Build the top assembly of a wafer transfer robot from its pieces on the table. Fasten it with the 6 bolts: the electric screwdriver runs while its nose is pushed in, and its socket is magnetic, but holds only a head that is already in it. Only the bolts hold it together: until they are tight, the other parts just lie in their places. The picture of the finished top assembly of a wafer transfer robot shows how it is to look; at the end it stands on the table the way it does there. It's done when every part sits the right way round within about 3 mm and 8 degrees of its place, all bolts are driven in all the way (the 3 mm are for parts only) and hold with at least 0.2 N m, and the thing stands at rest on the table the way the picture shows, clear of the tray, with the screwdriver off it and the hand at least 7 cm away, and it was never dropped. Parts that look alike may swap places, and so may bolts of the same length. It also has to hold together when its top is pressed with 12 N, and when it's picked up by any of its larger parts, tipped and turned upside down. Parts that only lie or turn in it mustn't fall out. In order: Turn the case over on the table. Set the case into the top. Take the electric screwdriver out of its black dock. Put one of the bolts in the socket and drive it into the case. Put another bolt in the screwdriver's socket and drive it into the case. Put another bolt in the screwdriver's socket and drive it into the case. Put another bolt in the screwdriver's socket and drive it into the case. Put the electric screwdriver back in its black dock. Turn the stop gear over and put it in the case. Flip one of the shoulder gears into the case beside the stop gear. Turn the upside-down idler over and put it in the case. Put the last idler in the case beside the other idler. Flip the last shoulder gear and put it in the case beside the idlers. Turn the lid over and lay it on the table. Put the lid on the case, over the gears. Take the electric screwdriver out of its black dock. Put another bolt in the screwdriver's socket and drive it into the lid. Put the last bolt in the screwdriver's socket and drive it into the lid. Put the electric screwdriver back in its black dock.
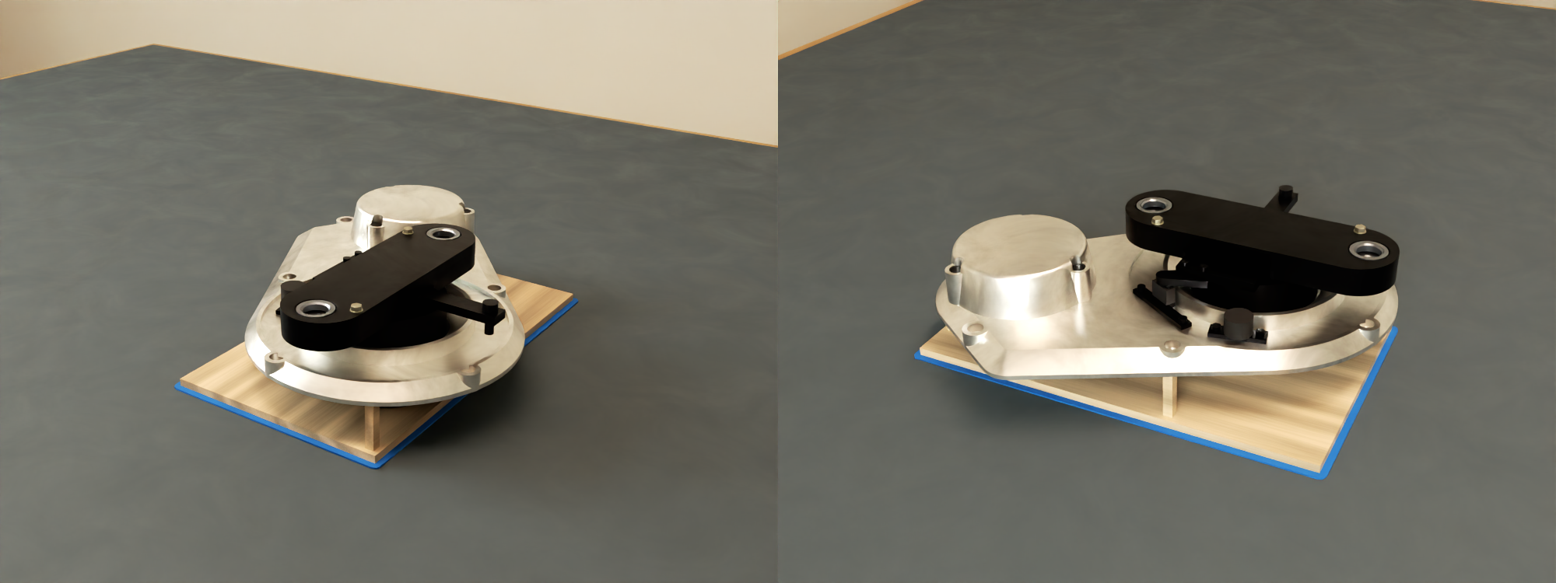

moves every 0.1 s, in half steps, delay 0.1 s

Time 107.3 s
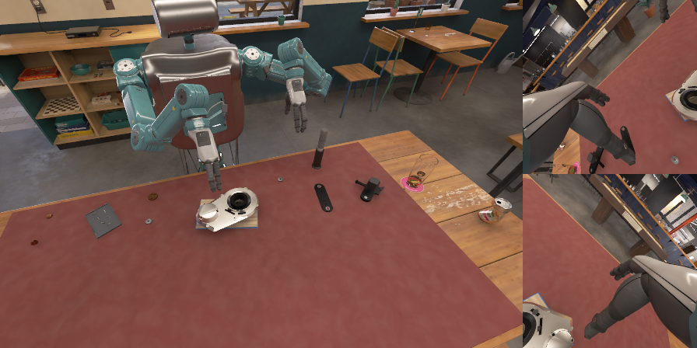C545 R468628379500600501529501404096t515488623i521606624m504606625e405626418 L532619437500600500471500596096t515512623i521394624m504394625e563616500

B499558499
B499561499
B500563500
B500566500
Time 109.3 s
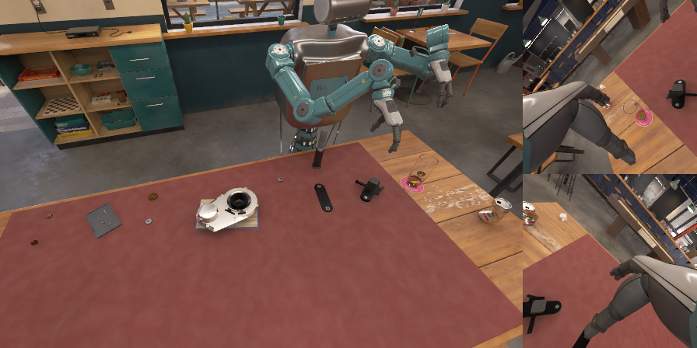C545 R611628423499600501528501404096t515488623i521606624m504606625e548626462 L676619480500600500472500596096t515512623i521394624m504394625e706616543

B500556499
B500553500
B499549500
B499545500
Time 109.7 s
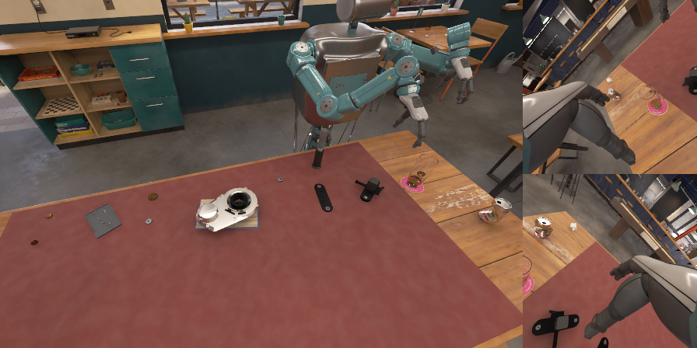C545 R635628430499600501528501404096t515488623i521606624m504606625e572626469 L699619487500600500472500596096t515512623i521394624m504394625e730616550

B500541499
B500537499
B500532500
B500528500
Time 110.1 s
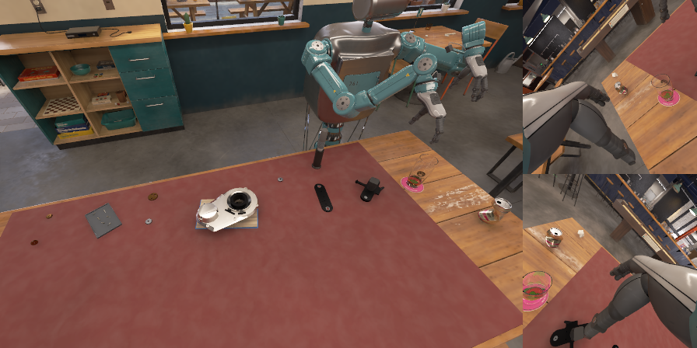C545 R651628435499600501528501404096t515488623i521606624m504606625e589626475 L716619492500600500472500596096t515512623i521394624m504394625e748616555

B500523500
B500518500
B500513500
B500509500
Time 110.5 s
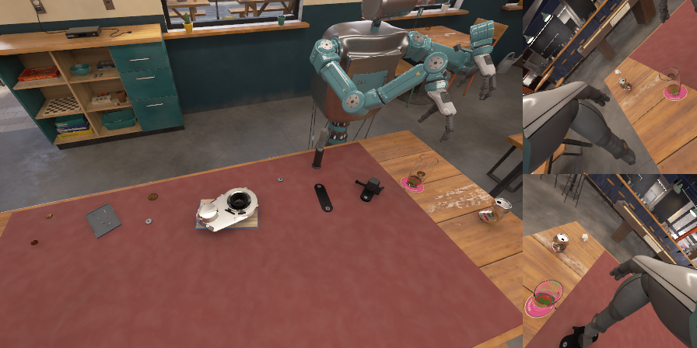C545 R660628438499600501528501404096t515488623i521606624m504606625e599626477 L725619494500600500472500596096t515512623i521394624m504394625e758616558

hold
hold
hold
hold
